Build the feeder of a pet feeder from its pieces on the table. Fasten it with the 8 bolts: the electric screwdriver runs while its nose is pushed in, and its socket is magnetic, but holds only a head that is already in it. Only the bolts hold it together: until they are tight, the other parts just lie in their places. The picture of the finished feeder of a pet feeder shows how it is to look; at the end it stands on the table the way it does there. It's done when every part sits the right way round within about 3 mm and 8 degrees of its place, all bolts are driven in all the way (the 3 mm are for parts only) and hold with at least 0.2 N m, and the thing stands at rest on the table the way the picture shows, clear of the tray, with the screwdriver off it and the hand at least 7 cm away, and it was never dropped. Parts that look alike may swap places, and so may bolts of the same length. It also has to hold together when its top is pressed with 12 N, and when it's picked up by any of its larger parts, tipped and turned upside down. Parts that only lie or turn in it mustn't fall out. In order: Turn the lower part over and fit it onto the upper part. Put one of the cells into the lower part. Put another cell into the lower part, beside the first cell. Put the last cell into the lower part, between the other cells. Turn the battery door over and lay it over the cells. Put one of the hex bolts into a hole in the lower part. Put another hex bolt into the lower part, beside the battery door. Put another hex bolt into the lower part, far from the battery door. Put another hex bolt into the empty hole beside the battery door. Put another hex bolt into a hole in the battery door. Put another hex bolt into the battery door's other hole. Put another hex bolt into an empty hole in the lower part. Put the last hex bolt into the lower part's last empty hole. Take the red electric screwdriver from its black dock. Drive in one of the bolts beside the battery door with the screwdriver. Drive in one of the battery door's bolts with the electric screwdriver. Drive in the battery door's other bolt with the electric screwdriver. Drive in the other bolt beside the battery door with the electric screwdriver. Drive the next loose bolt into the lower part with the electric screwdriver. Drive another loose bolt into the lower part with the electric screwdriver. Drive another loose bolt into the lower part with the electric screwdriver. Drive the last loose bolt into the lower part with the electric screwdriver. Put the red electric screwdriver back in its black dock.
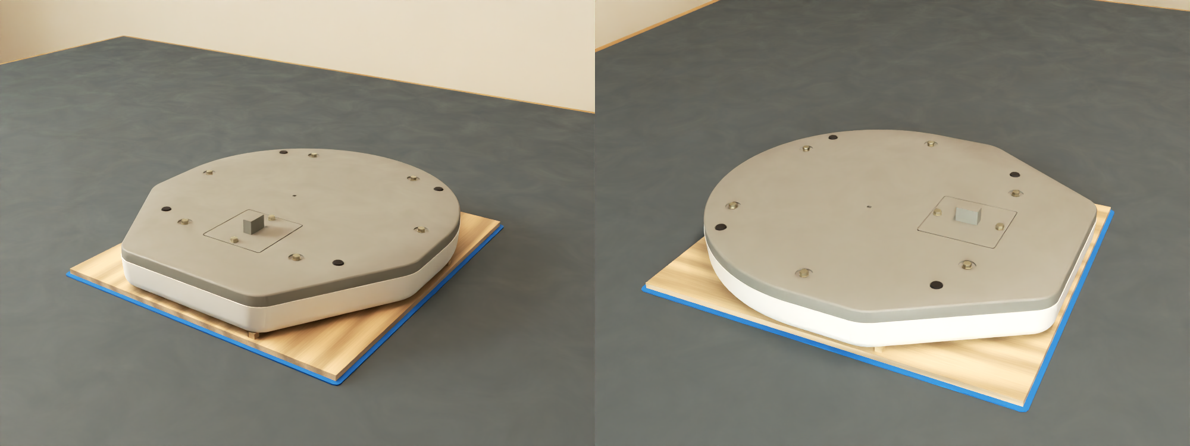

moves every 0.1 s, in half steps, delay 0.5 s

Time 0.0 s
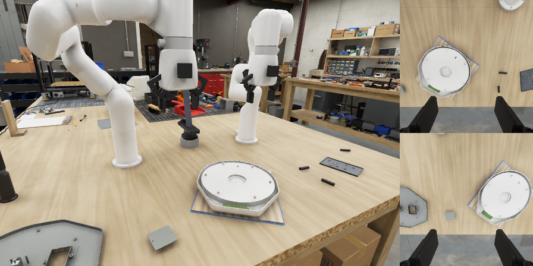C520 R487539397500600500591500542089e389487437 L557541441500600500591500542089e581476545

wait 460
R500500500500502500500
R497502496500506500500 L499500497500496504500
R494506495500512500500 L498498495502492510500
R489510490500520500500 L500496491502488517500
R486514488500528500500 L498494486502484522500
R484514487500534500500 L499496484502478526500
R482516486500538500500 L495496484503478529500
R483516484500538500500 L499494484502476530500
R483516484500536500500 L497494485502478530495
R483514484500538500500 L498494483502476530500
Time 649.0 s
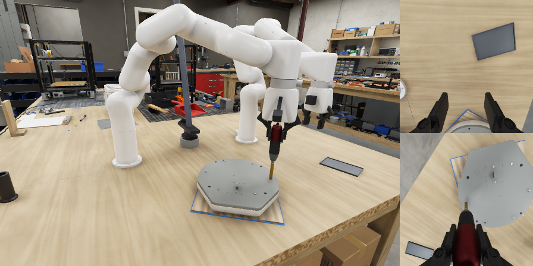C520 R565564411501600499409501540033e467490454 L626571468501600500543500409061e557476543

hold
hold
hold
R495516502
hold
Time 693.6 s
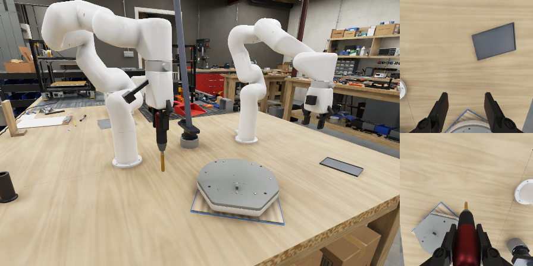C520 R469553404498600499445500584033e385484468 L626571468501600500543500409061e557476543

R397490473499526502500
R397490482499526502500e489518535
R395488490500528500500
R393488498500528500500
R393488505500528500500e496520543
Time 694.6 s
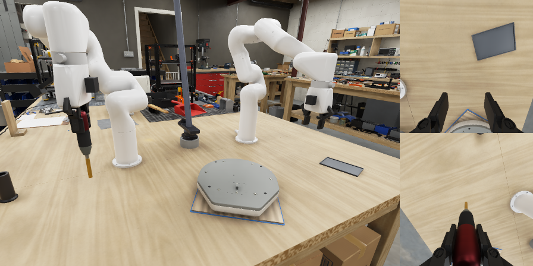C520 R417548388499600500494500600033e379492486 L626571468501600500543500409061e557476543

R406488532502536501500e517508532
R406488523500538500500
R408488517502538501500
R407484510500538500500e515486497
R408486504500536500500
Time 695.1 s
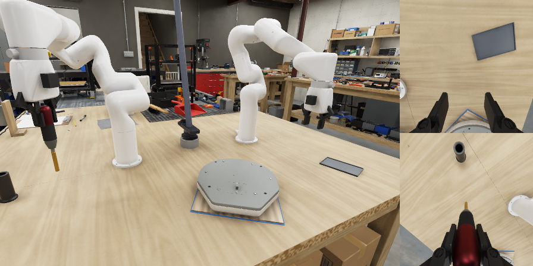C520 R390546394499600500523500597033e380497498 L626571468501600500543500409061e557476543

R404488497499536502500e506480476
R410496491501532503500
R421510490502528501500
R439526491500522500500e494490477
R464546495499512502500
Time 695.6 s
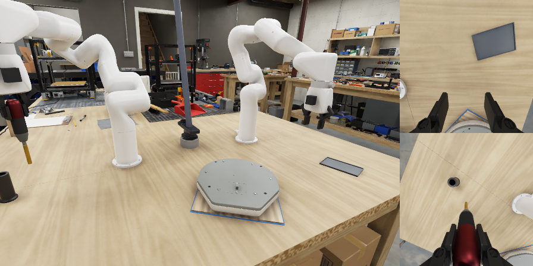C520 R366543399500600501555499584033e385497502 L626571468501600500543500409061e557476543

R486562497499504502500
R501570498e491510509
R502570501
R504566500
R505560498e491508504
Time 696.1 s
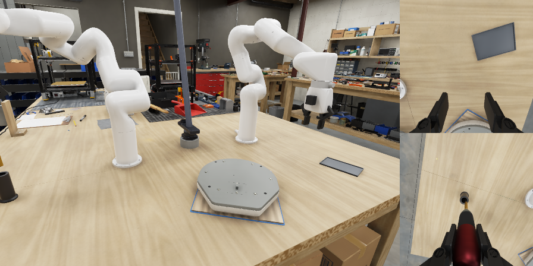C520 R345546397500600502574499567033e385492495 L626571468501600500543500409061e557476543

R503552499
R501544498
R501532498
R501520498
R501510498
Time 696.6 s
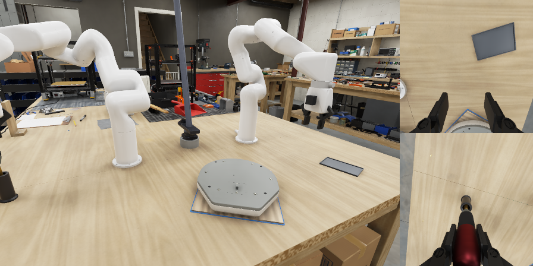C520 R344564397499600502575499567033e383494495 L626571468501600500543500409061e557476543

R501506498
hold
R500500500
hold
hold
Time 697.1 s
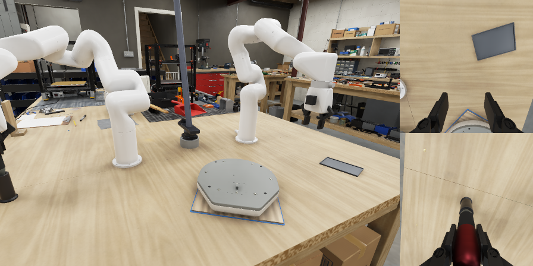C520 R344573397499600502574499567033e381495495 L626571468501600500543500409061e557476543

hold
hold
hold
R500502500500500500523
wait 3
R500500500
hold
hold
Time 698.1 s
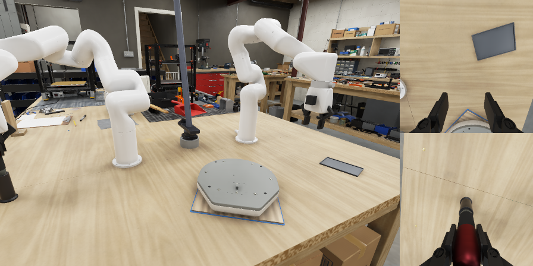C520 R345574397499600502574499567033e381495495 L626571468501600500543500409061e557476543

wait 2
R500490500
R500478500e501504507
R498456499
R499442502500502500500
R501430498
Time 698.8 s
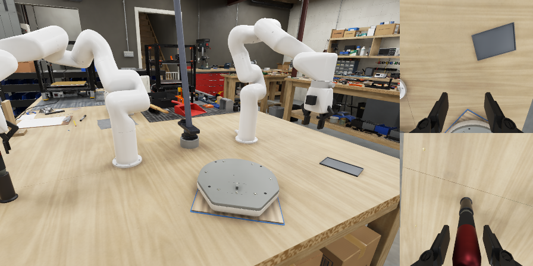C520 R345574397499600502574499567056e381495495 L626571468501600500543500409061e557476543

R503434499e505494498
R501446498
R498466499
R500484500
R500492500
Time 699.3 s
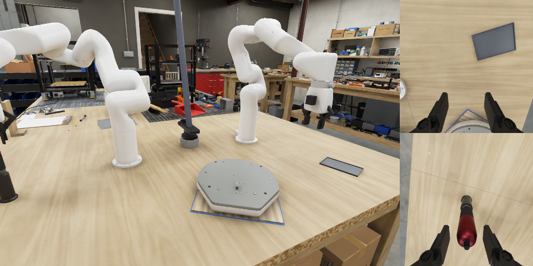C520 R345564397499600501575500566056e383494496 L626571468501600500543500409061e557476543

R500500500
hold
hold
hold
hold
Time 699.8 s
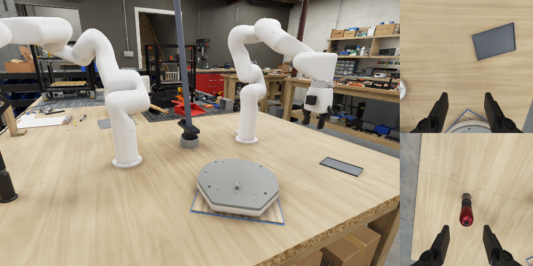C520 R345554397499600501575500566056e384493495 L626571468501600500543500409061e557476543

hold
hold
hold
hold
hold
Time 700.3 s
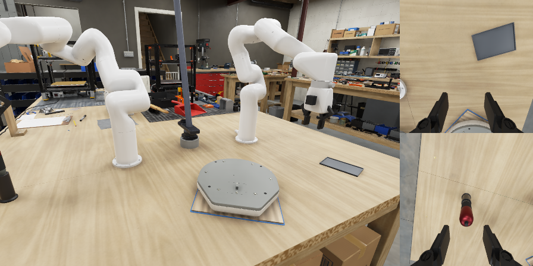C520 R345554397499600501575500566056e384493495 L626571468501600500543500409061e557476543

hold
hold
hold
hold
hold
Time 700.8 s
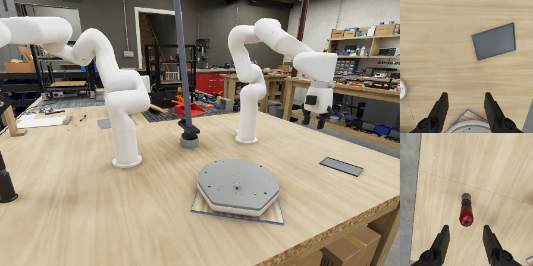C520 R345554397499600501575500566056e384493495 L626571468501600500543500409061e557476543

done
